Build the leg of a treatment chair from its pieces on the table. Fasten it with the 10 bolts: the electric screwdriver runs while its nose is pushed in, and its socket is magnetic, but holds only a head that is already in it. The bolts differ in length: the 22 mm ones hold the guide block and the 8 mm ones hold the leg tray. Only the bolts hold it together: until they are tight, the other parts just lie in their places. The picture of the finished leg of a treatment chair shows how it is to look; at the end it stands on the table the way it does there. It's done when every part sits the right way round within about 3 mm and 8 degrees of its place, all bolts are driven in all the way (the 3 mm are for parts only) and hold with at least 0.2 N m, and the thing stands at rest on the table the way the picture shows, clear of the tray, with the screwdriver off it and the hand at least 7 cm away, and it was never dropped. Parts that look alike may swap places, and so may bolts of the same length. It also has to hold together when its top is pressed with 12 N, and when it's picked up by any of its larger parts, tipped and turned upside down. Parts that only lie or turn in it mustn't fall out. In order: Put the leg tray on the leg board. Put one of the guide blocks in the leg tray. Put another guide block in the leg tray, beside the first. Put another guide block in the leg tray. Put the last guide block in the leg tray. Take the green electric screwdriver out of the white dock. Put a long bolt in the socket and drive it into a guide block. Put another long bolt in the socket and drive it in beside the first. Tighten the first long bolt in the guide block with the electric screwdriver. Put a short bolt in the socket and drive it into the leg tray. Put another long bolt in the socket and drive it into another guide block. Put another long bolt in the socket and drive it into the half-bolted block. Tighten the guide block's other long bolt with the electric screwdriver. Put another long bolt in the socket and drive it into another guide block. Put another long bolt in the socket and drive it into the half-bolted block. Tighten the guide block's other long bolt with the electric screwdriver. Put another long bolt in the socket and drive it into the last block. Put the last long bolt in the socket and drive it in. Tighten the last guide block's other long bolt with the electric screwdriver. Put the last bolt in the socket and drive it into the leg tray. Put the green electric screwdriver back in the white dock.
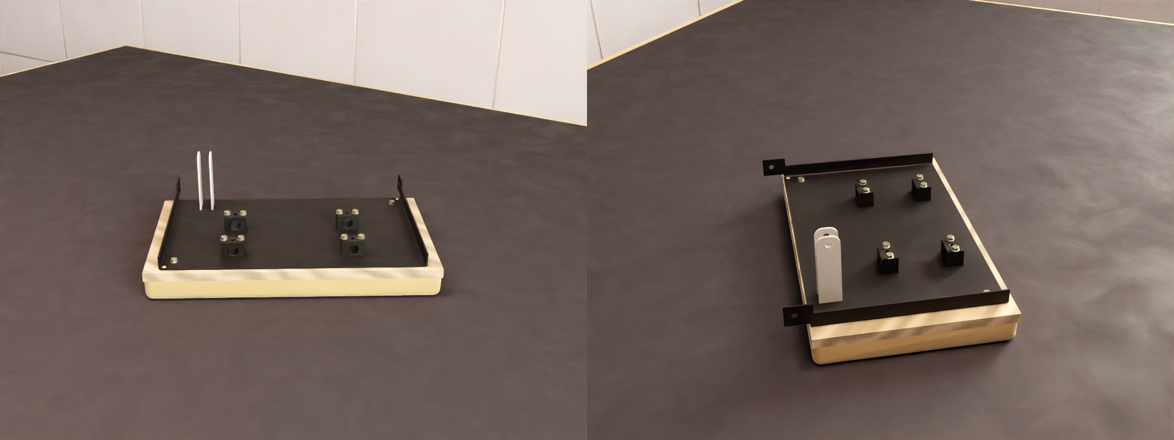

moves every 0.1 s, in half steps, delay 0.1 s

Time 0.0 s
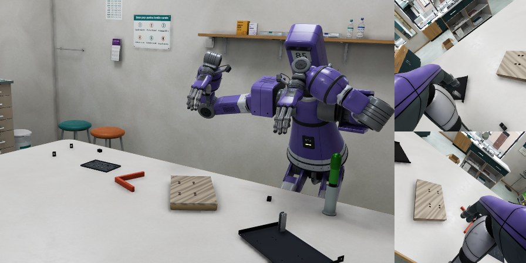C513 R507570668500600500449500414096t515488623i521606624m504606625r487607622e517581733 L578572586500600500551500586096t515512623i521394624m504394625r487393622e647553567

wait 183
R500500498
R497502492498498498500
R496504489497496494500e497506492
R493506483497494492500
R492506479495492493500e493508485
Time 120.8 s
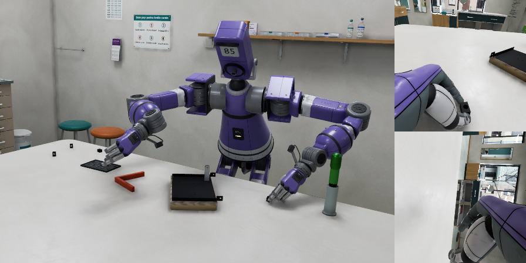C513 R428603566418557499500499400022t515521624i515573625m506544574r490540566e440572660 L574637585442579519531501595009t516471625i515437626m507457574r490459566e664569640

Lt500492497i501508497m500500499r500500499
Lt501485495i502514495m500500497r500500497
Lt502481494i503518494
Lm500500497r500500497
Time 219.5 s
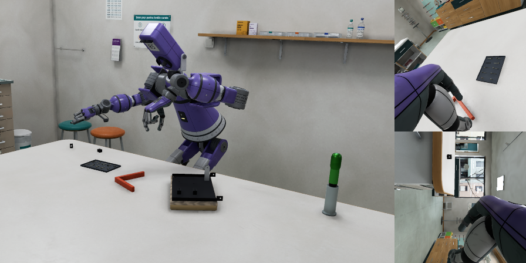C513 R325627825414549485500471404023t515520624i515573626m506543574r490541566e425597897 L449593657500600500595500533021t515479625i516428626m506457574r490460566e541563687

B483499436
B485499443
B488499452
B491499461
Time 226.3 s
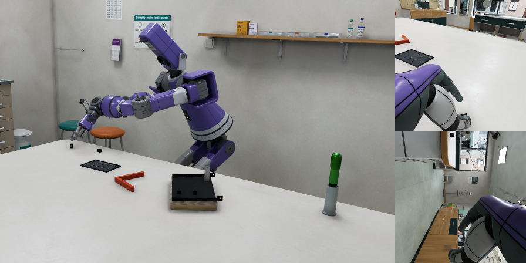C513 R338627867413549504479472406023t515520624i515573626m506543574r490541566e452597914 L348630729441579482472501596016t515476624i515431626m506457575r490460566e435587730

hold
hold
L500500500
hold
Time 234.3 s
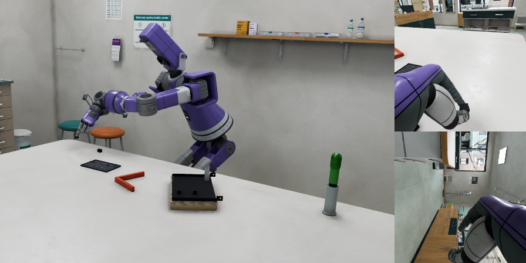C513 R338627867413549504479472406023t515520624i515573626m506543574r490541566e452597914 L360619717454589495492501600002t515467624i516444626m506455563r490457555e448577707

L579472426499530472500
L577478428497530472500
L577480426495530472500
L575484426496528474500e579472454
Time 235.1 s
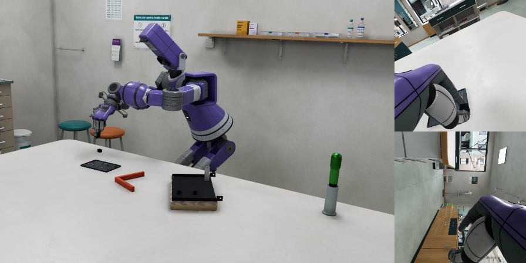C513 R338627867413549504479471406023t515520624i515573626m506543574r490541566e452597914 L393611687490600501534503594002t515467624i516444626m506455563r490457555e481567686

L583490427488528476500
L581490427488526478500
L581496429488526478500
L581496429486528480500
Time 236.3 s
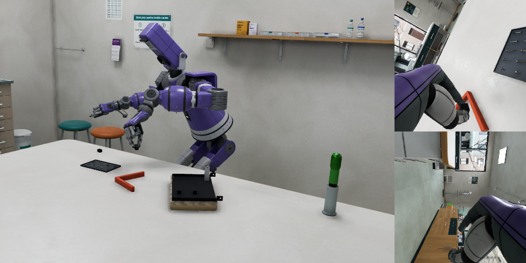C513 R338627867413549504479471406023t515520624i515573626m506543574r490541566e452597914 L444610643521590463581505558002t515467624i516444626m506455563r490457555e530565688

L586518435480528487500
L586520435478528490500e569504535
L588524434476528490500
L586528435476526492500
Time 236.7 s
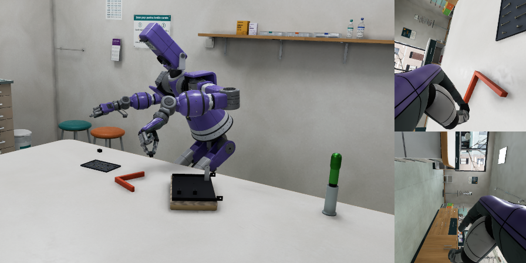C513 R338628867413550504479471406023t515520624i515573626m506543574r490541566e452597915 L461614629520582446591505540002t515467624i516444625m506455563r490457555e543565694

L590530432476528492500e546500531
L586536435477528494500
L577536440477526496500
L568540448479522495500
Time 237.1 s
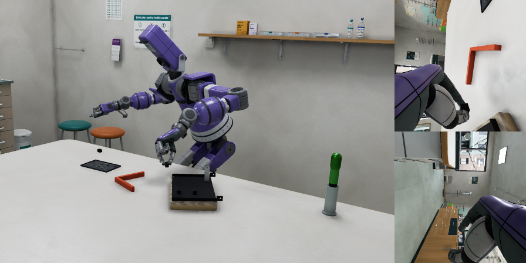C513 R338627867413549504479471406023t515520624i515573626m506543574r490541566e451597915 L478620614512570430598505521002t515467624i516444625m506455563r490457555e551564699

L550538461486514498500
L534538472494508499500
L515528483
L507518493
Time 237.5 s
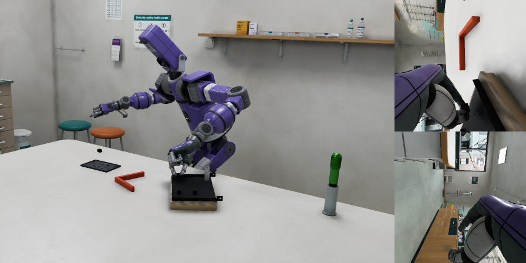C513 R338627867413549504479472406023t515520624i515573626m506543574r490541566e451597915 L488628607506564423599505511002t515467624i516444625m506455563r490457555e549564698

L504508497
hold
hold
hold
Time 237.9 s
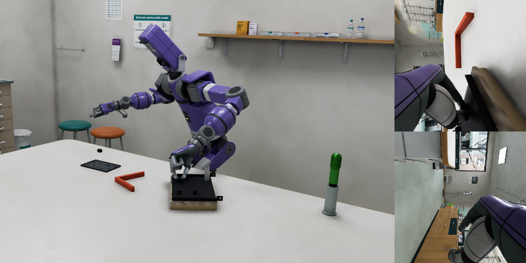C513 R338627867413549504479472406023t515520624i515573626m506543574r490541566e451597915 L488629606506564424599505511002t515467624i516444625m506455563r490457555e549564697

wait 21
L502500498498500500500
L502502498494500501500
L498504498492500503500
L496504501495500505500
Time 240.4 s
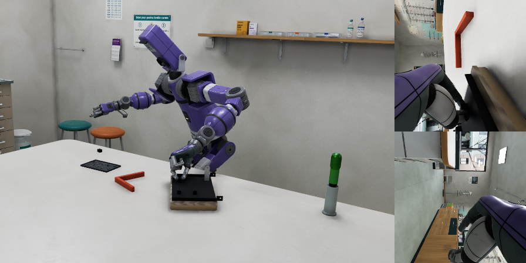C513 R338627867413549504479472406023t515520624i515573626m506543574r490541566e451597915 L488630606506563422599505511002t515467624i516444625m506455563r490457555e549566698

L498502500
hold
hold
hold
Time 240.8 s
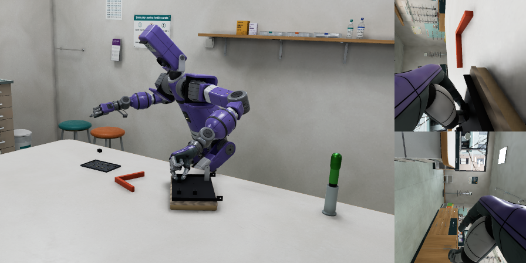C513 R338627867413549504479472406023t515520624i515573626m506543574r490541566e451597915 L488630606504561421599507511002t515467624i516444625m506455563r490457555e550570699

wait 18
Lt502485495i503516494
Lt501493498i501508498
Lt500501500i499500500
Li500499500
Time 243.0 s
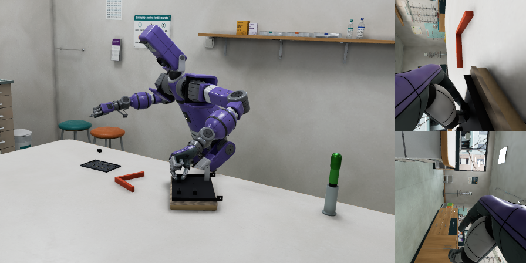C513 R338627867413549504479472406023t515520624i515573626m506543574r490541566e451597915 L488630606504561421599507511003t515468624i516443626m506455563r490457555e550570699

Lt500502500i500499499
Lt500502500i500498500
Lt500503500i499497500
Lt500507500i499490500m500500503r500502504
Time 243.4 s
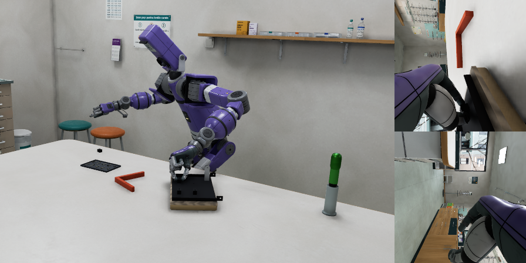C513 R338627867413549504479472406023t515520624i515573626m506543574r490541566e451597915 L488630606504561421599507511008t515471624i516441626m506455563r490457555e550570699

Lt500505500m500502507r500501505
Lt500502500m500503506r500500506
Li500498500m500501506r500501506
L500498500m500499504r500501505
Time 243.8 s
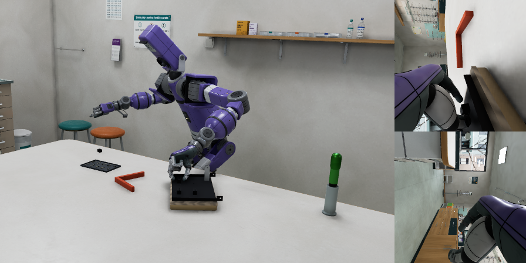C513 R338627867413549504479472406023t515520624i515573626m506543574r490541566e451597915 L488630606504561421599507511015t515475624i515432626m507457570r490459563e550570699

L498492502m500499503r500501503
L499480504m500500502
L499466504m500500502r500500501
L499450504
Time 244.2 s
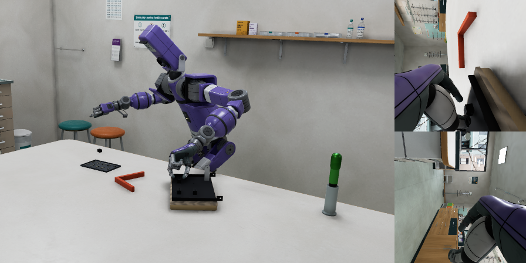C513 R338627867413549504479472406023t515520624i515573626m506543574r490541566e451597915 L488627606504561421599507511015t515475624i515432626m507457573r490460565e551568699

L498434502
L500424500
L498422500e501442508
L498432500
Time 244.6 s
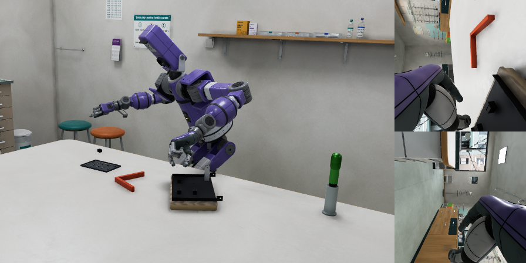C513 R338627867413549504479472406023t515520624i515573626m506543574r490541566e451597915 L488612606505561421599507511015t515475624i515432626m507456574r490459566e552556701

L500454500
L500478500
L500490500
hold
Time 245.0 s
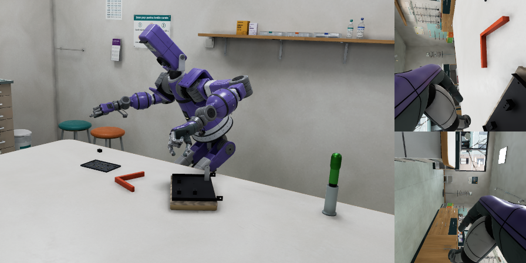C513 R338627867413549504479472406023t515520624i515573626m506543574r490541566e451597915 L487605607504561421599507511015t515475624i515432626m507456574r490459566e552552701

hold
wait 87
Lt500502501i500498500
L491500508t500505501i500495500
L482498515500498498500t500505500e503504504
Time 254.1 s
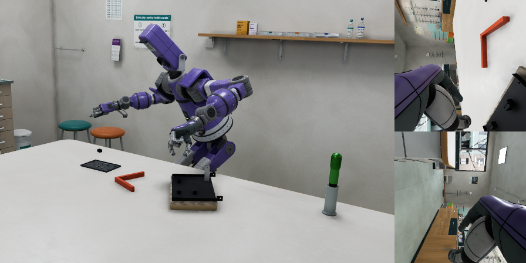C513 R338627867413549504479472406023t515520624i515573626m506543574r490541566e451597915 L487605607504561421599507511019t515477625i515430626m507456574r490459566e552552702

L463498531500494498500e506518501
L441500547500490498500
L421498558498488498500
L412506566498486498500
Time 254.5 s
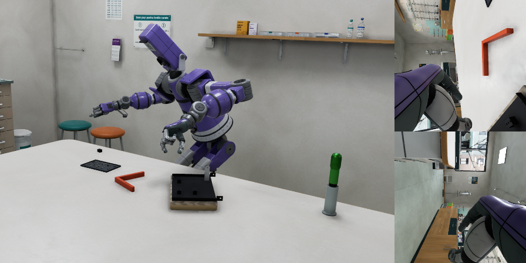C513 R338627867413549504479472406023t515520624i515573626m506543574r490541566e452597915 L476605616510561421598506517023t515480624i515427626m507456574r490459566e553558701

L408504568498486498500
L407504571498488498500
L403510575499488496500
L401514576499488496500
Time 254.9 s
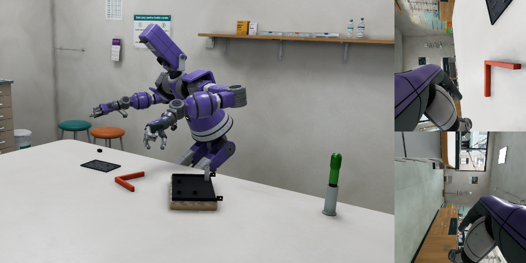C513 R338627867413549504479472406023t515520624i515573626m506543574r490541566e452597915 L458606631518560422597505526023t515480624i515427626m507456574r490459566e543564694

L407518571500488498500
L406518569500488498500
L412518568500488498500
L411518572499488496500
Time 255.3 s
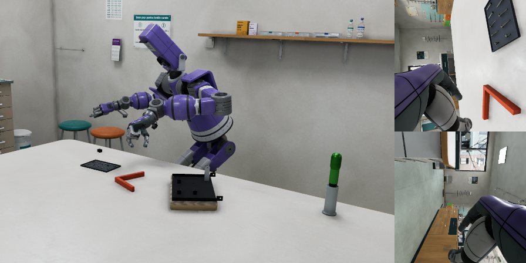C513 R338627867413549504479472406023t515520624i515573626m506543574r490541566e451597915 L439610645525559423594504534023t515480624i515427626m507456574r490459566e524573686

L411518572499488496500
L409520572500490498500
L409524570500490498500e372540501
L410528568499490496500
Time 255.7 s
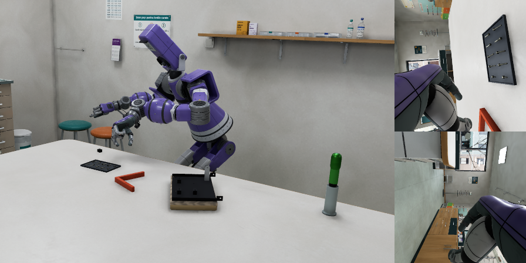C513 R338627867413549504479472406023t515520624i515573626m506543574r490541566e451597915 L421614660532559426591502541023t515480624i515427626m507456574r490459566e500582684

L407530571497488496500
L409532570498488498500
L412544570500490498500e384530548
L420550564500490498500
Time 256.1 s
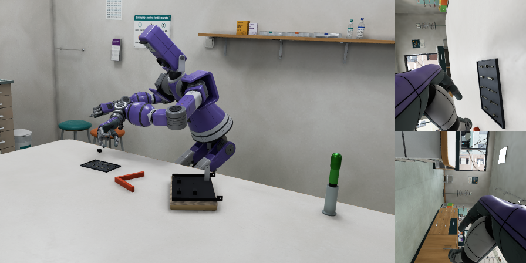C513 R338627867413549504479472406023t515520624i515573626m506543574r490541566e451597915 L403621675539557428588501548023t515480624i515427626m507456574r490459566e474589692

L430556553500492498500
L448560537
L469548521500498500500
L486532511
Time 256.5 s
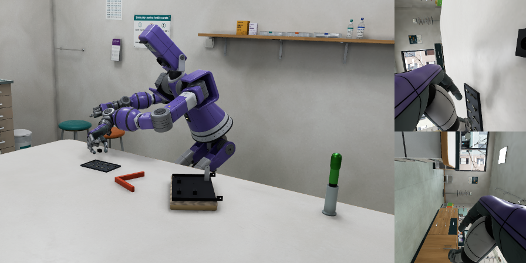C513 R338627867413549504479472406023t515520624i515573626m506543574r490541566e451597915 L392632684543556430585500552023t515480624i515427626m507456574r490459566e461595702

L492516503
hold
hold
hold
